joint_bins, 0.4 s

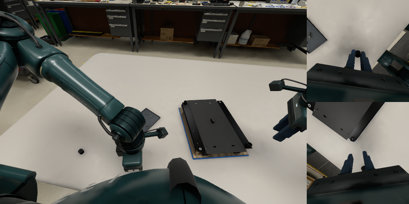R joints -31 121 23 118 -71 67 -26, 381 -330 913, -1 0 -100, 91 -42 0, 30. L joints 105 27 -122 138 -100 63 33, 259 98 814, 0 0 -100, -97 -25 0, 16. Torso joints 323. Base. Head 10 45. Camera 109 14 1253, 70 12 -71, 17 -98 0

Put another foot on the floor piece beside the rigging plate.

128 128 128 128 128 128 128 71 129 90 160 84 167 139 109 20 128 128 128 128 128 128
